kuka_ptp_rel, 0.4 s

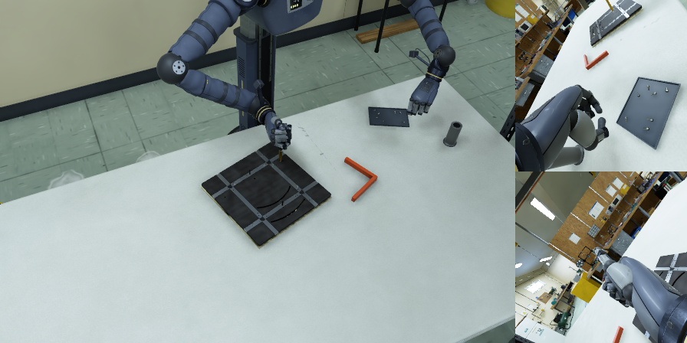R joints 42 74 -97 122 120 79 37, 484 -319 240, 88 47 8, 47 -88 4, 0, tips 66 95 80, 21 33 65, 5 30 59, -11 26 54, -28 40 72. L joints 51 43 -64 78 -86 58 122, 556 188 76, 0 0 -100, -22 98 0, 1, tips 17 -35 107, 18 -59 108, 6 -44 74, -10 -40 66, -21 -39 59. Torso joints 735. Base. Camera 1246 -1119 1369, -49 41 -77, 64 77 0

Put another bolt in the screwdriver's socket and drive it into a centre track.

R: PTP_REL {A1 -3.55, A2 7.45, A3 1.08, A4 -3.94, A5 -1.44, A6 4.47, A7 6.00}
L: PTP_REL {A1 -0.01, A2 -0.41, A3 -0.07, A4 -0.73, A5 0.15, A6 0.11, A7 -0.38}
L: GRIP(1.3)
